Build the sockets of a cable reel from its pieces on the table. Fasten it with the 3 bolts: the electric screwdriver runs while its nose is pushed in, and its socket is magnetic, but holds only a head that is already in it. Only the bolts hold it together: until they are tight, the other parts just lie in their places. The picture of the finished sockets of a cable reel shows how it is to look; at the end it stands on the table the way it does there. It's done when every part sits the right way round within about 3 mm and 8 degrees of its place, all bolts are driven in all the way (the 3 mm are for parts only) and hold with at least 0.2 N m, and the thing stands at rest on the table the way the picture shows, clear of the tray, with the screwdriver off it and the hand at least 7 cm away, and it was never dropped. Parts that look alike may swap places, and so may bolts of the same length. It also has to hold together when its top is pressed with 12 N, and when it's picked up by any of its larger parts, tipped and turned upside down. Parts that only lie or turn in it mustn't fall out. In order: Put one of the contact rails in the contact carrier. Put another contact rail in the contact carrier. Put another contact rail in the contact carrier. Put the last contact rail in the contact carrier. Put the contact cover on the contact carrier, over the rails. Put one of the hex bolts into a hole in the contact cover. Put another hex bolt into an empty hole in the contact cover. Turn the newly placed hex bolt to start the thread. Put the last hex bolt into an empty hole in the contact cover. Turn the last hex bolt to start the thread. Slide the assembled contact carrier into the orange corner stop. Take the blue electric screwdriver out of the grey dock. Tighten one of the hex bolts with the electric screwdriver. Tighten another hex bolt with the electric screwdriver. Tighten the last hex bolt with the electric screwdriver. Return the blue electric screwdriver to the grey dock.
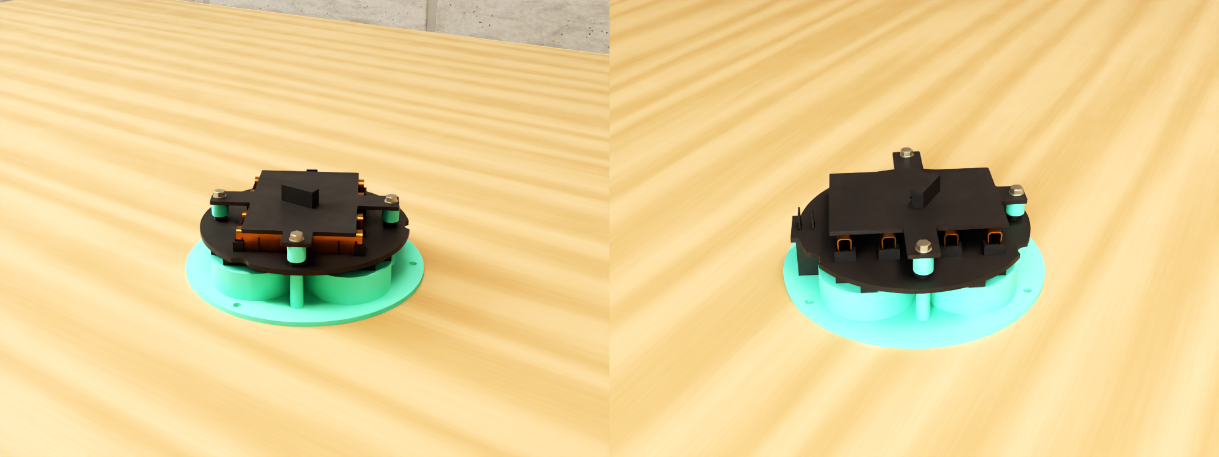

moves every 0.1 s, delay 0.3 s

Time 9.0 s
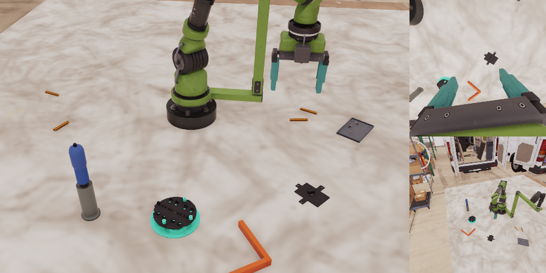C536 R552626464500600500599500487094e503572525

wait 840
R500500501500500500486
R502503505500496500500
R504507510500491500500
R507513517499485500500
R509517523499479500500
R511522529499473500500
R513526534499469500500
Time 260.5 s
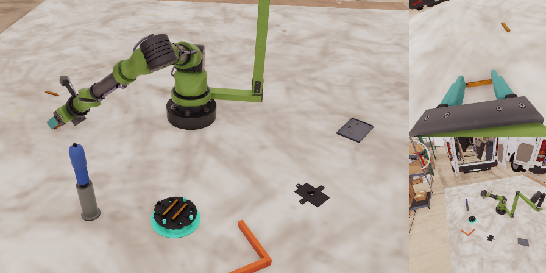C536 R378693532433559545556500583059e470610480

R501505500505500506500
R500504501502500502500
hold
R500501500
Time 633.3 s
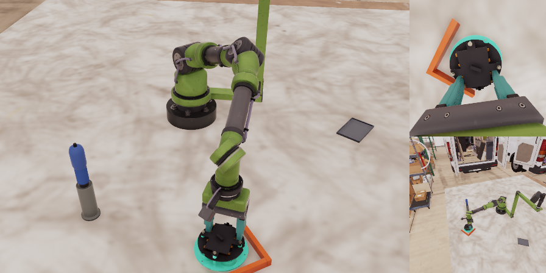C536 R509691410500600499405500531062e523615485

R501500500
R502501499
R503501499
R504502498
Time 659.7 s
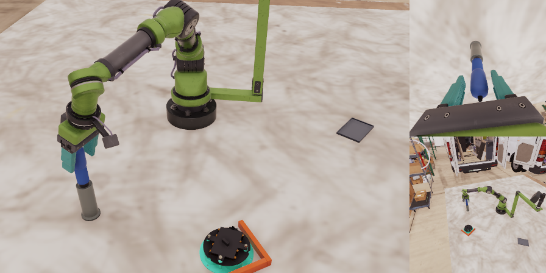C536 R425656434473595514453500412052e483592490

R499501500500500500462
hold
hold
hold
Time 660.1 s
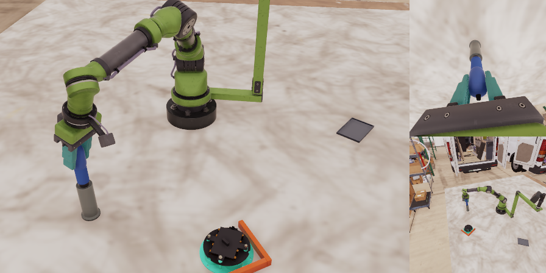C536 R423656434474596514453500412034e482592490

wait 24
R500498500
R500491500
R499481500
R500470500
R500465500
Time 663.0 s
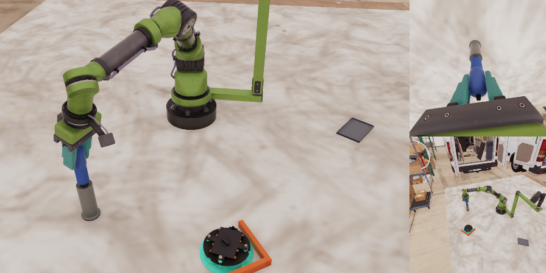C536 R423656434475596514453500412034e481592490

R500462500
R499461500
R499460500500499500500
R500465500497498494500
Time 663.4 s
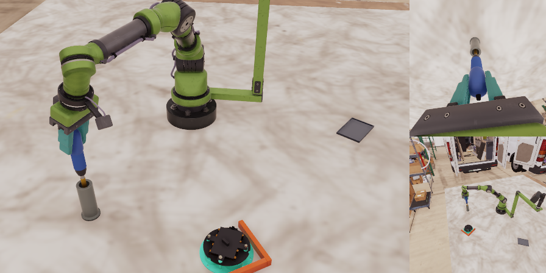C536 R424645434474596514453500412034e481591492

R500476500492496483500
R507488497491489479500
R522497491494479484500
R537503486497470493500
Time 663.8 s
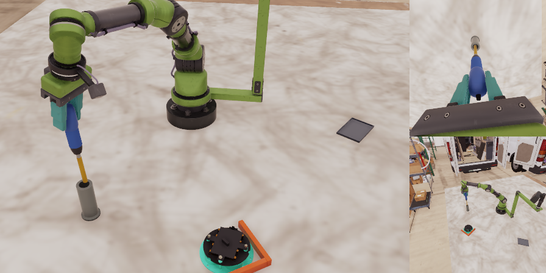C536 R423628434481598510455500411034e476591492

R544506484500465502500
R545507483500464508500
R545507483499464511500
R546507484497464511500
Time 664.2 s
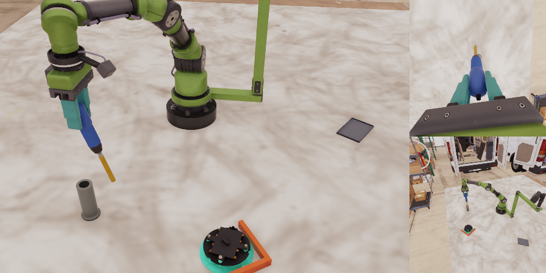C536 R434627430498600500487500401034e472589495

R547507485496463511500
R547507485497462507500
R548507485502462499500
R548508486507461493500
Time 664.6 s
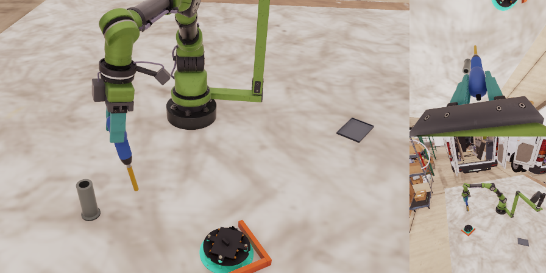C536 R453631423483598493540500408034e485583500

R548508488511461491500
R548508488511461493500
R548509488509461496500
R546509487504463498500
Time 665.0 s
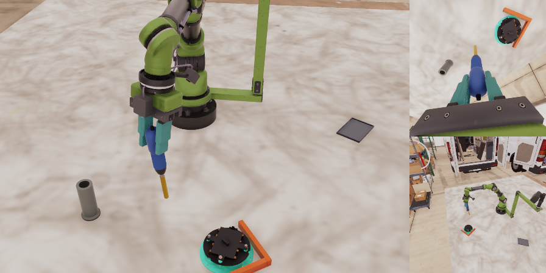C536 R471634417489599488579502439034e490582501

R540508485497467500500
R529506485489476500500
R515505486483487499500
R506504489482495498500
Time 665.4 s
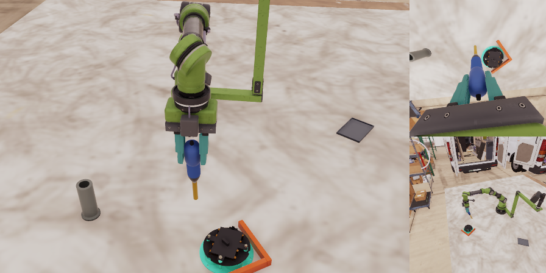C536 R494638411499600497600501498034e492592490

R503506493486498498500
R501507496491499498500
R500506499
R499504500
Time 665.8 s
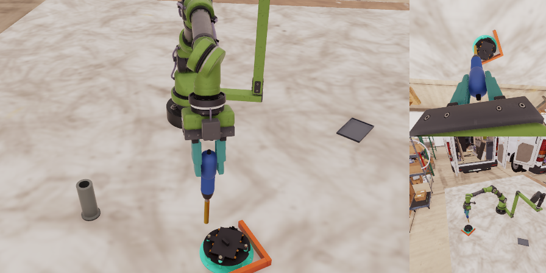C536 R500641406502597478599502516034e493586496

R499504500
R499503500
hold
hold
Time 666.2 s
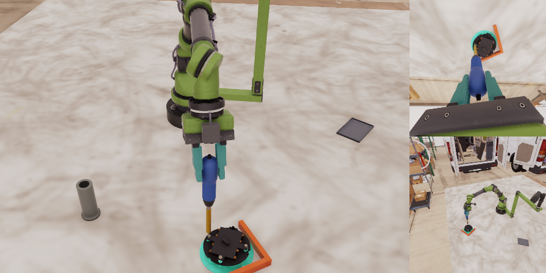C536 R501644405504595470599501517034e492584500

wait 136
R501500500
R502502499
R503503498
R502503499
R500503500
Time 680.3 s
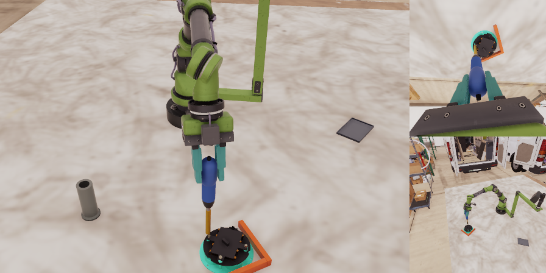C536 R500645405504595470599501517034e492584499

R499503500
R499503500
R499504501
R499505501
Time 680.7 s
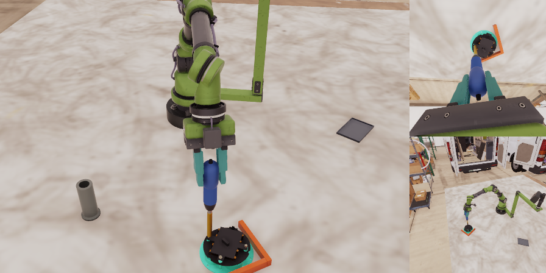C536 R501646404504595470599501517034e493584499

R499507500
R500507500
hold
hold
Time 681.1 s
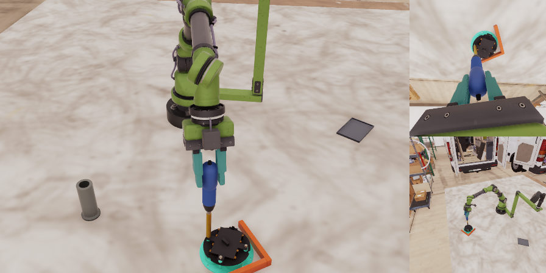C536 R501647405504595470599501517034e492584499

hold
hold
hold
hold
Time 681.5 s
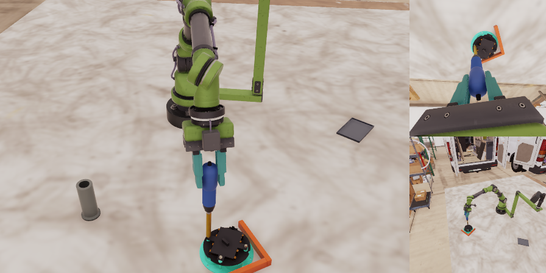C536 R501648405504595470599501517034e493584499

hold
hold
R500506500
R500507500
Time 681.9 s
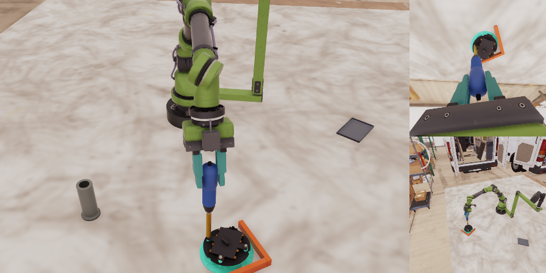C536 R501648405504595470599501517034e493584499

hold
hold
hold
hold
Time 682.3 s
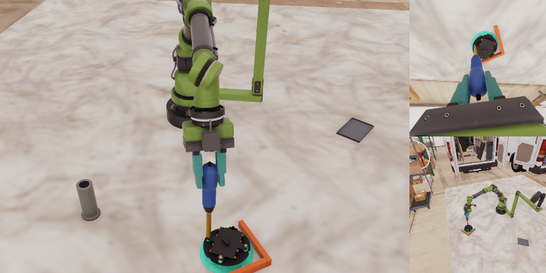C536 R501648405504595470599501517034e492584499

hold
hold
hold
hold
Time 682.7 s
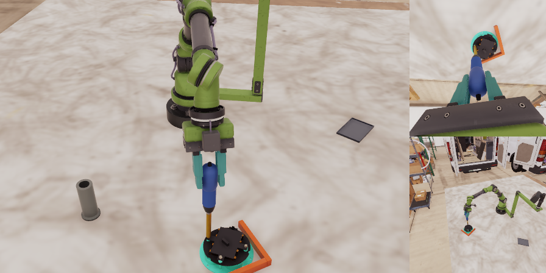C536 R501648405504595470599501517034e492584499

hold
hold
R500506499
hold
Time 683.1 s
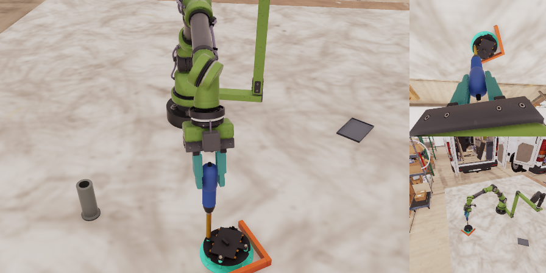C536 R501648405504595470599501517034e493584499

R500506500
hold
hold
hold
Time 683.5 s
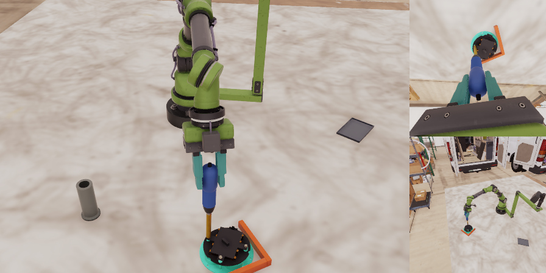C536 R501649405504595470599501517034e493584499

hold
hold
hold
hold
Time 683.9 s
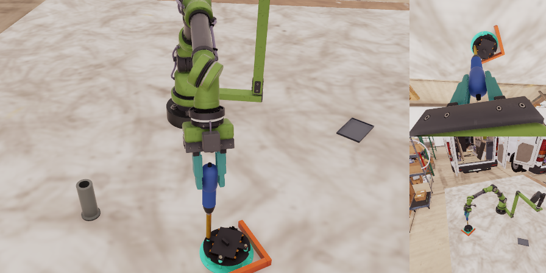C536 R501649405504595470599501517034e493584499

hold
R500506499
hold
hold
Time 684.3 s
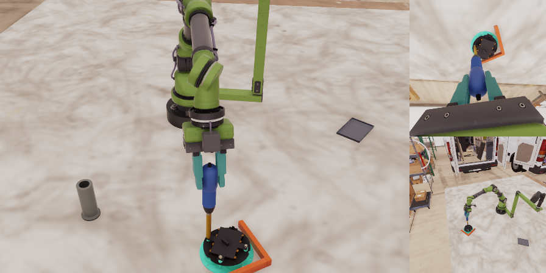C536 R501649405504595470599501517034e493584499

hold
hold
hold
hold
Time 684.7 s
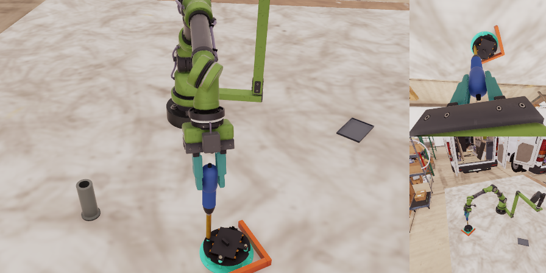C536 R501649405504595470598501518034e492584499

hold
hold
hold
hold
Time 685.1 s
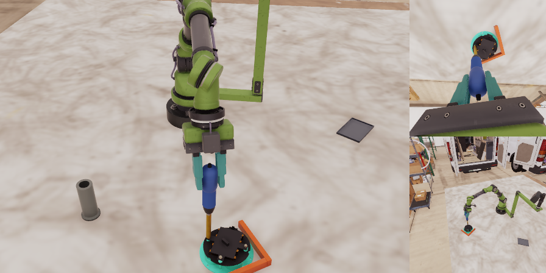C536 R501649405504595470599501517034e492584499

R500506500
hold
R500506500
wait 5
Re494501499
hold
R501503500500500501500
R503499501499500502500
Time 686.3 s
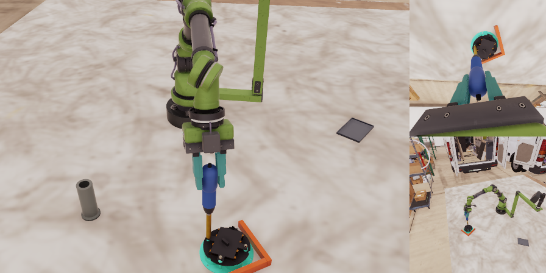C536 R501649405504595470599501517034e492584499

R507498502499500504500
R510500503498500507500
R515501504498500510500
R517502504497500511500
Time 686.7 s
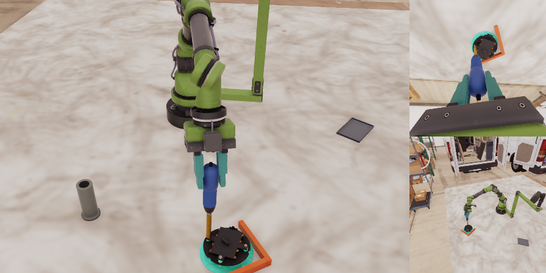C536 R501648405503595470599503517034e492584499

R517502504497500511500
R515503504497500510500
R513503503498500508500
R511502502498500507500
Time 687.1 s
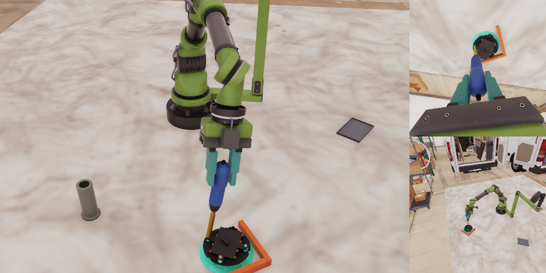C536 R507648406489594467597517516034e498583501

R510502502498500506500
R508502502499500505500
R507502502499500505500
R507501502499500504500
